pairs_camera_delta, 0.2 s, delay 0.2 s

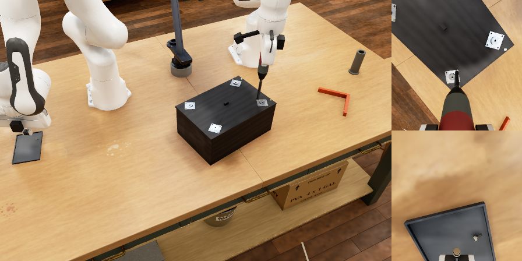R -633 5 1333, -1 74 67, 100 3 -3, 2. L 228 -243 1188, -3 70 71, 9 -70 70, 36. Camera 998, 0 -70 -71

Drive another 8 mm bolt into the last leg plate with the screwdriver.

R: position x=+3 y=-3 z=-13 rotation rx=+0.0 ry=-2.4 rz=-3.1 grip=+1 | L: position x=+0 y=-1 z=-1 grip=-35
